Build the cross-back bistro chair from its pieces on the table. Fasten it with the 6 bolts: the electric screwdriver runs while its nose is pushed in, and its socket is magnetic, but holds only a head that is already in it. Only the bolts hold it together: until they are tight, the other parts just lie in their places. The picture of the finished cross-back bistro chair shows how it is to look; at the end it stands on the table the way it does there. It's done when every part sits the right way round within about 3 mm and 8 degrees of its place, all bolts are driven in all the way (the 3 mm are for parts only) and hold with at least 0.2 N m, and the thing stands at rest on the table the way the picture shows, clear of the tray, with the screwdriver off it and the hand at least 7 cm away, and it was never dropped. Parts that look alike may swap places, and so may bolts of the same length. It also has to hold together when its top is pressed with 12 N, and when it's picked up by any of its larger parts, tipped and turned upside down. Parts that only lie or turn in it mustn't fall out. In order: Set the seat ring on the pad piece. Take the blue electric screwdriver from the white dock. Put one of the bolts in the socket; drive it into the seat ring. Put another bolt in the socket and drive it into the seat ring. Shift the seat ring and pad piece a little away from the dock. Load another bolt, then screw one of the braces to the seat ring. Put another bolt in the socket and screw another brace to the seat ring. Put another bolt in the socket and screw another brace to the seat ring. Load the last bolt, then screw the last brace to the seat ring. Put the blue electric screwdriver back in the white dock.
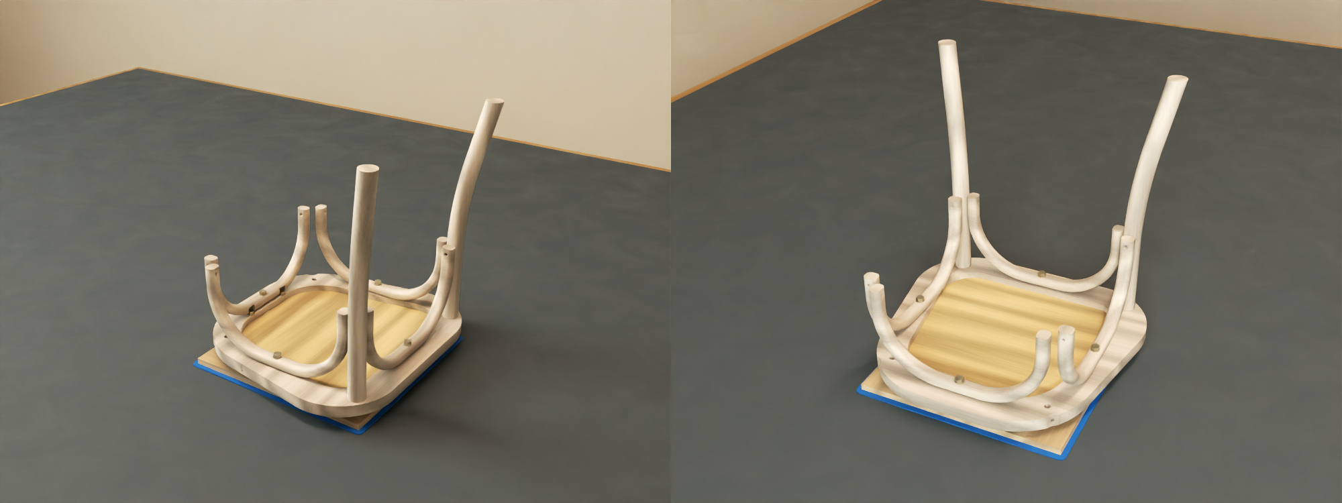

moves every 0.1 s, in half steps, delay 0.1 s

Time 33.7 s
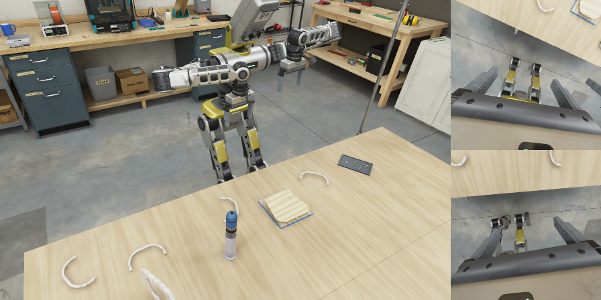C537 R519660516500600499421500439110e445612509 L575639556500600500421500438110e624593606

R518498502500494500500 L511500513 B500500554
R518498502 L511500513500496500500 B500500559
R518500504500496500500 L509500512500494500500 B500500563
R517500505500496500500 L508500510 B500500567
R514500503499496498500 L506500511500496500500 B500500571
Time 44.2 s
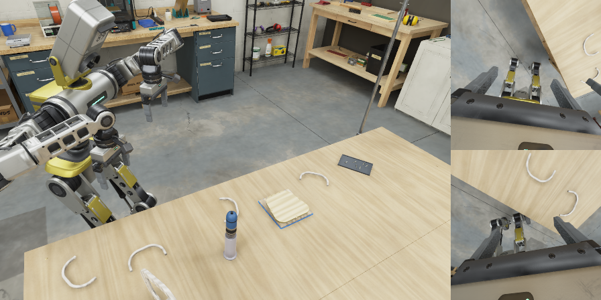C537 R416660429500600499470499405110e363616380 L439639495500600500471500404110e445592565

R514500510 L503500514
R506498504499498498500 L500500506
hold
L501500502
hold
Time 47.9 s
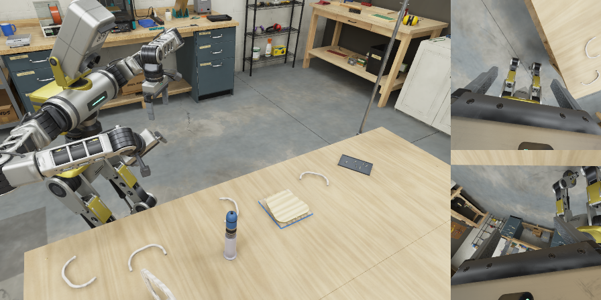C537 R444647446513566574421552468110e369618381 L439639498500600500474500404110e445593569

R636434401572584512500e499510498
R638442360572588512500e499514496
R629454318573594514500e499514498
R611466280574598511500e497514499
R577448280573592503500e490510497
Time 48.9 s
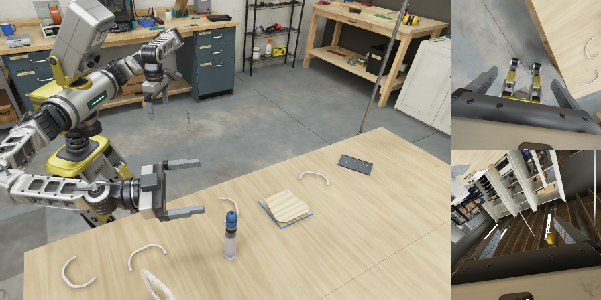C537 R489610366599490504493469595110e364620379 L439639498500600500473500404110e445593569

R440488377581552500500e471496498
R435510398580546503500
R434530424579538505500
R435538449577532508500
R440550471574524509500
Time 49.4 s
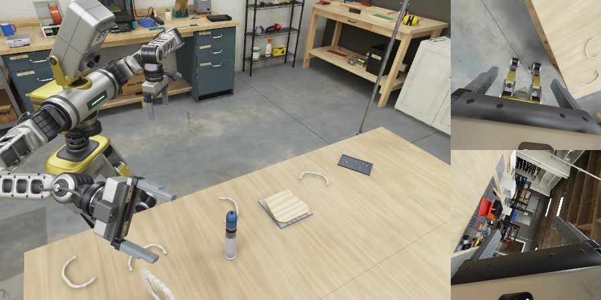C537 R473609334589508456529414543110e357619379 L439639498500600500474500404110e445593569

R454564485564518513500
R464572490555514516500e496494501
R471568498550508516500
R474556505545506513500
R476552511541504513500e501492502
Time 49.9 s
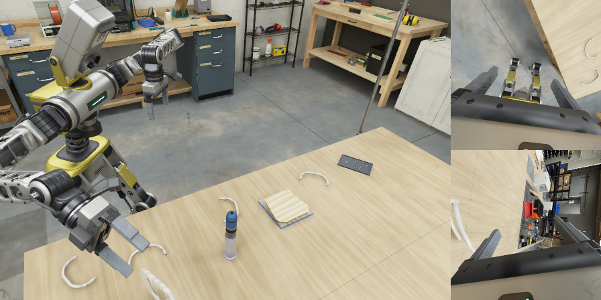C537 R461625330578545458543411484110e354619379 L439639498500600500474500404110e445593569

R480542514535504513500
R482530515529502511500
R485524516526500507500
R488518513521500505500e498494501
R491512510514500503500
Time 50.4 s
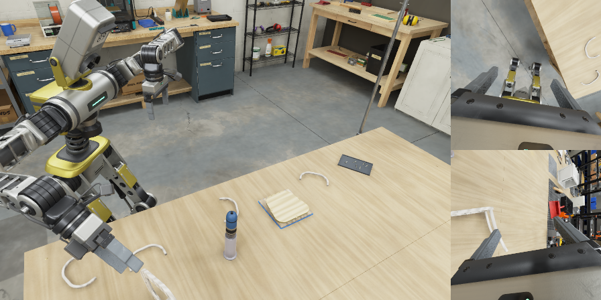C537 R456636333572564473550426456110e354618379 L439639498500600500474500404110e445593569

R496506508509500501500
R497506503
hold
hold
hold
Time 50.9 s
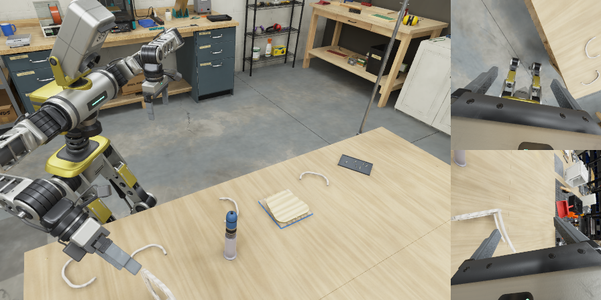C537 R454638335571567478551430451110e353617379 L439639498500600500474500404110e445593569

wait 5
R500502500
R498514501
R494530502501500502477
R489556504
R487576505500500500467
R486590503
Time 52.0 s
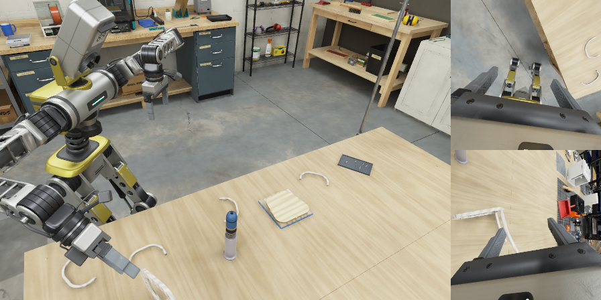C537 R453644335570568478552430451087e351620378 L439639498500600500474500404110e445593569

R491590499500500500494
R504590494
R517584494
R518560496e525496499
R512532498
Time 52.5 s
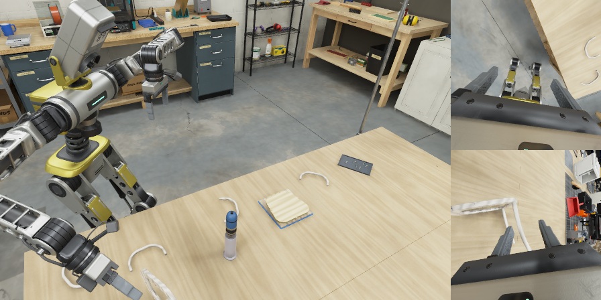C537 R453668335570568478552430451052e350625378 L439639498500600500474500404110e445593569

R506508498
hold
hold
hold
hold
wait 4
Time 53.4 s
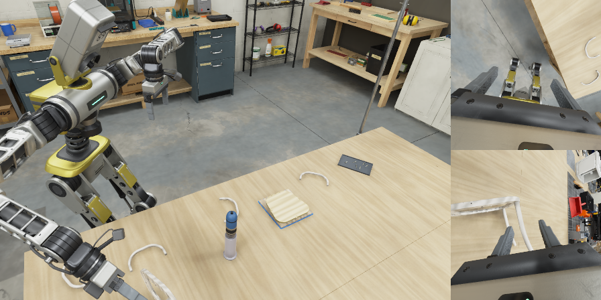C537 R455672334570568478552430451052e352625378 L439639498500600500474500404110e445593569

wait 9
R504506500
R508514499
R514526497
R520538497502500499493
R528544496
R530544495502502499491
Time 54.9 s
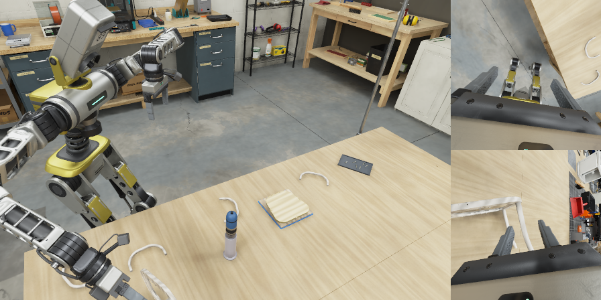C537 R458677334570568479552430450045e357625378 L439639498500600500474500404110e445593569

R530538493
R524530491500500500500
R517518494
R509508497
R503502497
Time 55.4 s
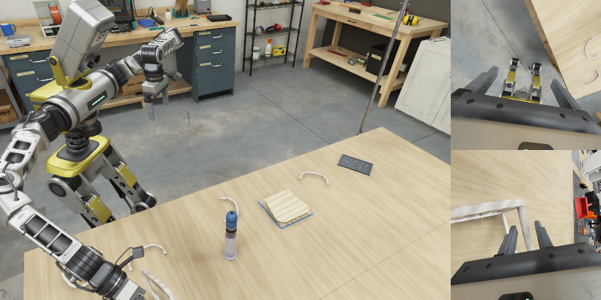C537 R465687332571568479552431450036e367629379 L439639498500600500474500404110e445593569

R502502499500500500503
R500500500
R500498500500500500463
hold
hold
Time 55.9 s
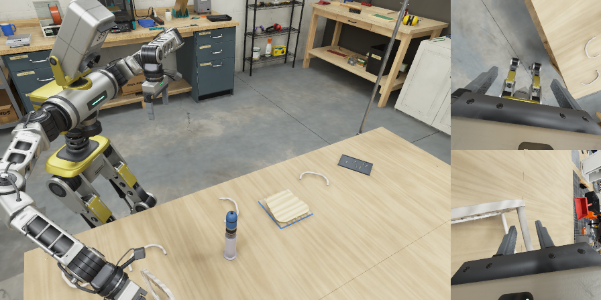C537 R465687332571568479552431450031e367629379 L439639498500600500474500404110e445593569

hold
hold
hold
hold
hold
hold
hold
R500500500
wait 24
L497500499
L494500496497498503500
L488500491493494509500
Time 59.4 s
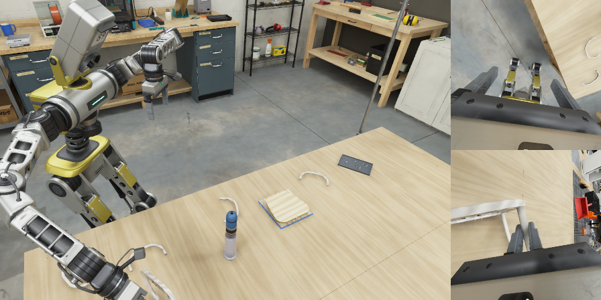C537 R465687332571568479552431450013e367629379 L439639497500600500474500404110e445593569

L481500488490488514500e499502509
L472500482487484517500
L464496477485480523500e498502511
L458492473481476530500e499502515
L454484468479472535500
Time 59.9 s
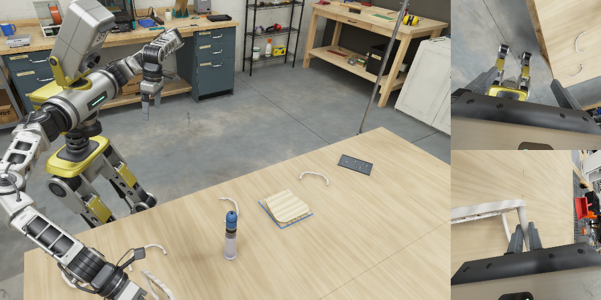C537 R465687332571568479552431450013e367629379 L432638493484598487489486402110e445594571

L452476462477466542500e501508519
L451466458477460549500e498506522
L451454454479454554500e498506524
L457442452480450563500e498508524
L467428450481446569500
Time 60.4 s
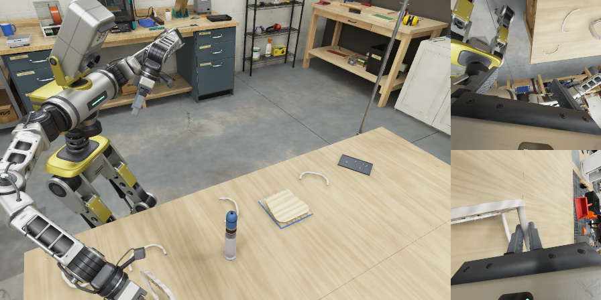C537 R465687332571568479552431450013e367629379 L419629481455579457535471411110e445595576

L481416449483444576500e498512529
L501406451484440585500
L524400455488438590500e495514534
L546400464491438597500
L571406472491436603500e493514534
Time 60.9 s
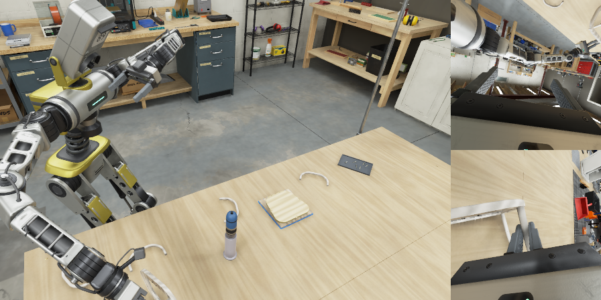C537 R465687332570568479552431450013e367630379 L419605469448530420585510449110e444598583

L596418482493436609500
L618436495495436613500
L635458508494438617500
L644484526493438620500
L645514541493438620500
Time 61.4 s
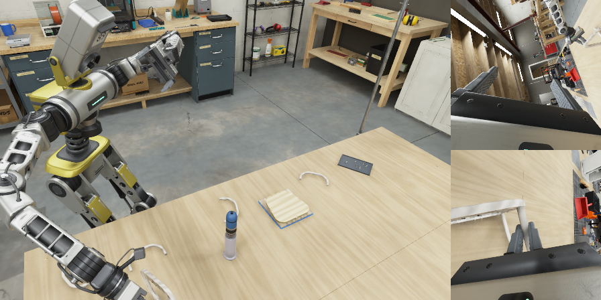C537 R465687332571568479552431450013e367629379 L449588467496491400547588490110e442602592

L634538551494440617500e489512528
L614556556493444613500
L593574562492444612500
L572590567492442607500e493506515
L551602575495442602500
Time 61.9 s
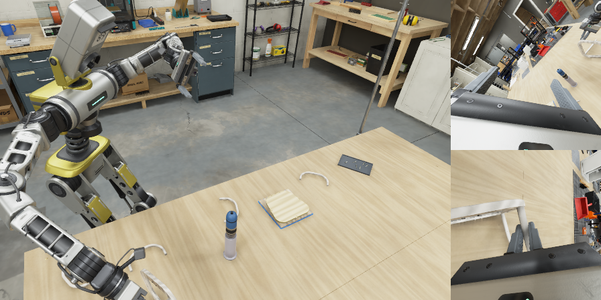C537 R465687332571568479552431450013e367629379 L480602483551512415449584481110e439606599

L529606579497442597500
L507610583500442592500
L486604584503442584500
L471596583509444578500
L457586580511448571500
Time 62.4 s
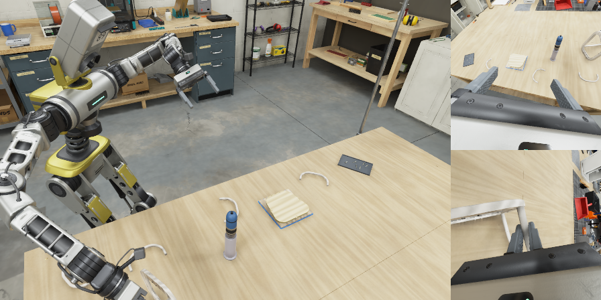C537 R465687332571568479552431450013e367629379 L483630504558561446423522441110e437608604

L447576577513452564500
L444564574517456558500e496508508
L443550570519460551500
L442538564518464542500
L444528557518468536500
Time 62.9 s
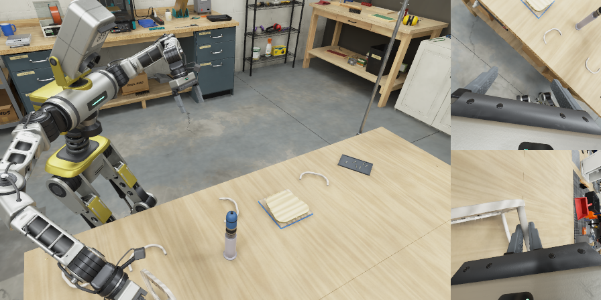C537 R465687332570568479552431450013e367629379 L468648524532592476450495413110e435610607

L450522548518474532500
L458514541516478526500
L467508533514482520500e501506502
L475506526512488515500
L483504517508492510500
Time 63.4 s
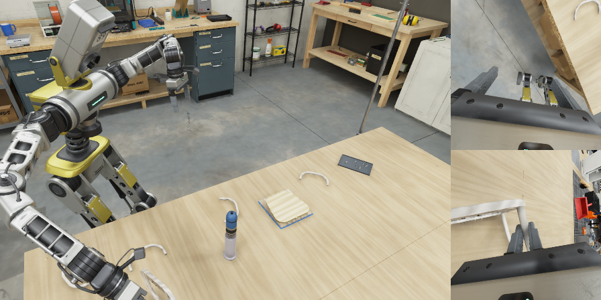C537 R465687332571568479552431450013e367630379 L456653536511599494471498404110e434610608

L491502510504496505500
L495500504
hold
hold
hold
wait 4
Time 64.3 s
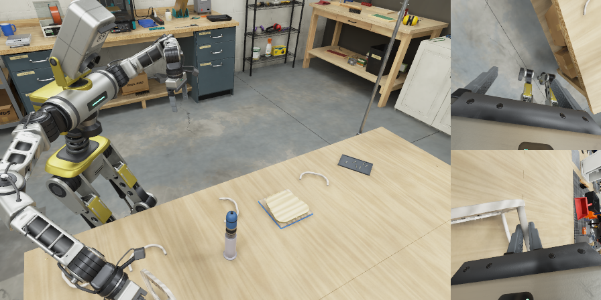C537 R465687332571568479552431450013e367630379 L454653538508600497474499404110e434611609

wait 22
R498498501
R491488503e489486498
R480474509 Le502502499
R468462535504504500500
R460456564510508505500e428488495
R460452587518514508500
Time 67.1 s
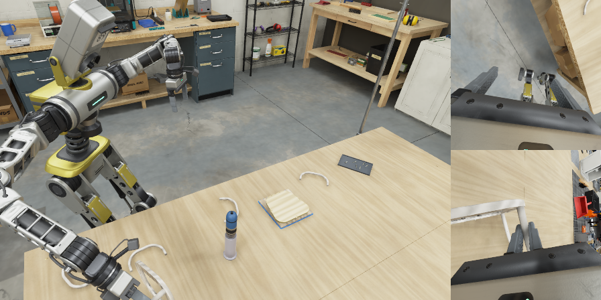C537 R460681337570569479551432447013e361626378 L454653537508600497474499404110e434611609

R459460598526520512500
R461468602531528514500
R461478602534532517500
R464482605535536519500
R468484605535540521500
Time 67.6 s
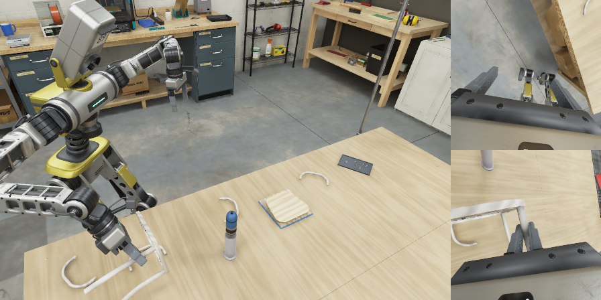C537 R449672363556581483542454422013e347626378 L454653538508600497474499404110e434612608

R470482605534542522500
R468480605532544522500
R466478606528544524500
R465478609526544525500
R467478612524544525500
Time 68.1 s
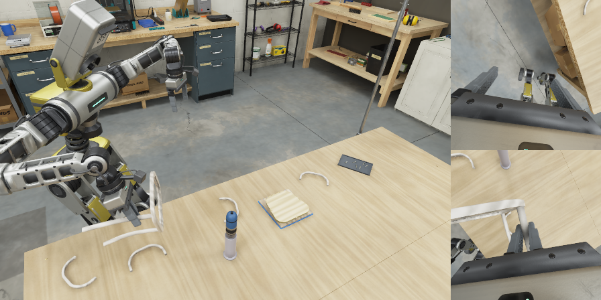C537 R440667391533594489512485402013e352621378 L454653538508600497474499404110e434612608

R467478614522542524500
R465480613518538521500
R460480613514532520500e545458513
R462480610510524516500
R468482603506514511500
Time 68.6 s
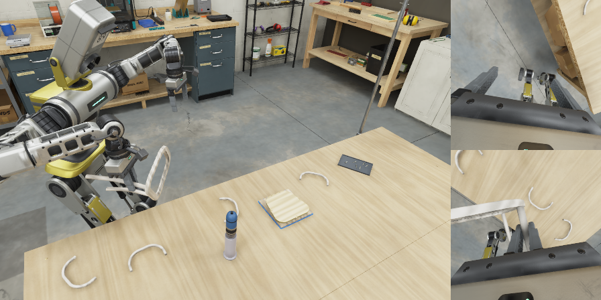C537 R430661420512599496478499402013e363612381 L454653537508600497474499404110e434611608

R477486577504506505500 L500502500
R485488546
R491494522
R496498508503500501500
hold
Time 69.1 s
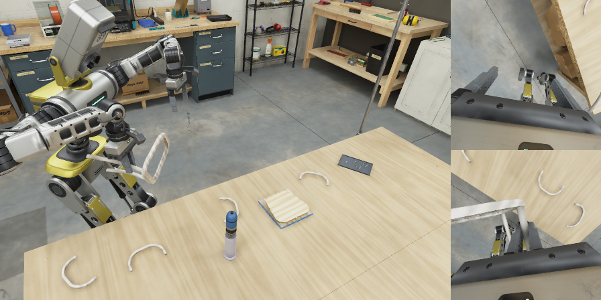C537 R426659435509600497474500403013e370605384 L454653537508600497474499404110e434611609

hold
hold
hold
R503498501 L499500503 B500500506
R509498507500498500500 L498500511500496500500 B500500516
R517500517500494500500 L494500524500494500500 B500500528
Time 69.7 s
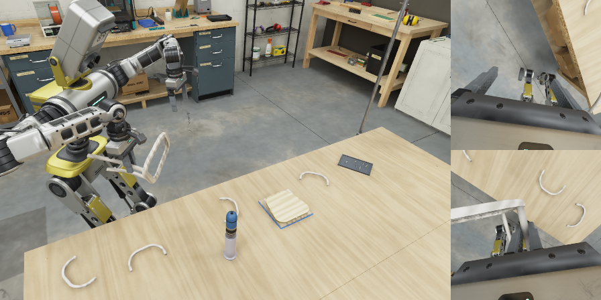C537 R427659436509600498475500403013e371605384 L453653539508600497475500403110e433611609

R522500524500490500500e526484514 L490500531500492500500 B500500539
R522500526502490499500 L488500532500490500500 B500500549
R520498527501490497500 L488500530500490500500 B500500557
R518500525499492498500 L486500526500492500500 B500500564
R515498524500492500500 L486500524500492500500 B500500571
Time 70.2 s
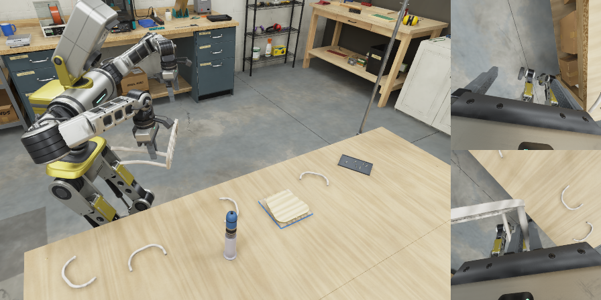C537 R443659456509600500501500400013e396602393 L443653563509600500500499400110e411613625

R512498521502494499500 L486500520500494500500 B500500575
R506500517502494499500 L488500515500494500500 B500500578
R504500511 L491500510 B500500579
R503500508 L494500507 B500500578
L498500501 B500500575
